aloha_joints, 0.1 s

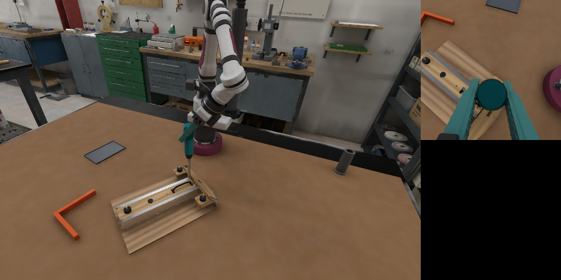R joints -35 12 114 -56 91 -69, 278 54 234, 1 -58 -82, -100 -1 0, 34. Camera 785 337 599, -78 -30 -55, -39 92 4
[-0.615, 0.218, 1.998, -0.983, 1.587, -1.212, 0.43]

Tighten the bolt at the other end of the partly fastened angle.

[-0.605, 0.221, 2.009, -0.970, 1.560, -1.204, 0.31]
